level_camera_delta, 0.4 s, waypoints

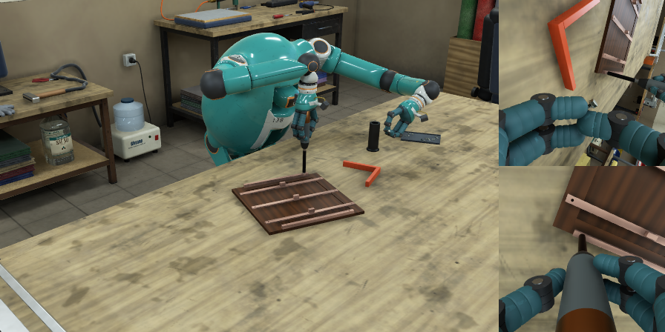R 176 657 1708, -1 100 -1, -66 -2 -75, 20, tips 0 -19 144, 12 17 145, -12 19 145. L 476 700 1846, -73 49 -47, -37 -87 -34, 0, tips 0 5 129, 12 -4 130, -12 -5 130. Base. Camera 813, 0 41 91, 100 1 0

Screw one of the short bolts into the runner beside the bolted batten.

R500505500501500501485t500521490i500485494m500484494 L463498445445521495500t500499500i500501500m500501500 B500500500
